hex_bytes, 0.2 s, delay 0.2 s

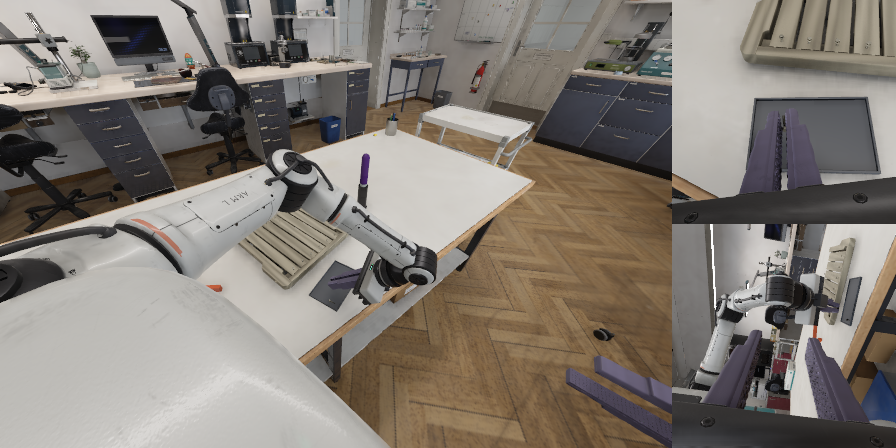R 364 373 91, -78 0 62, 0 100 0, 46. L -4 538 352, -66 69 30, 39 -2 92, 6. Base. Head 38 42. Camera 1353, 0 67 74, 100 0 0

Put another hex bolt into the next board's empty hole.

800800800800800800A3E94A9428F78B863E6BCF9C800800800800800
